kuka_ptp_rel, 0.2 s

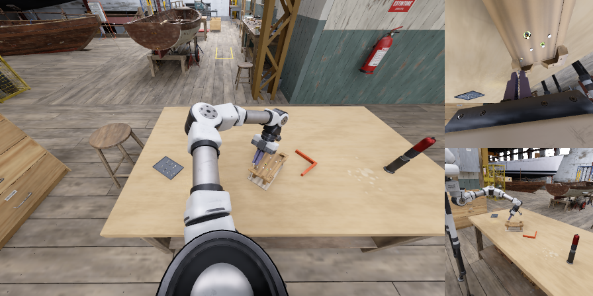R joints -14 101 112 82 65 99 -18, 696 -161 113, -37 34 -87, -70 -72 2, 5. Torso joints 638. Base. Head 0 46. Camera 250 0 670, 69 0 -72, 0 -100 0

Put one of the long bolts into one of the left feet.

PTP_REL {A1 0.04, A2 -0.18, A3 0.13, A4 0.03, A5 0.25, A6 -0.30, A7 -0.06}
GRIP(0.0)
